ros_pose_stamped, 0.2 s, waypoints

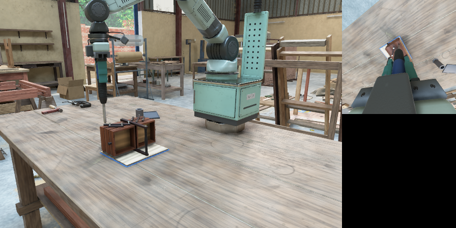R 579 -140 284, 0 0 -100, -32 -95 -1, 31. Camera 1030 668 389, -68 -69 -26, -71 70 -1
pose: {position: {x: 0.5792, y: -0.1400, z: 0.2838}, orientation: {x: -0.986, y: 0.164, z: -0.001, w: 0.003}}
gripper: {position: 0.0311}

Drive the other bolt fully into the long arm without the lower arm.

pose: {position: {x: 0.5793, y: -0.1401, z: 0.2876}, orientation: {x: -0.986, y: 0.164, z: -0.001, w: 0.003}}
gripper: {position: 0.0004}
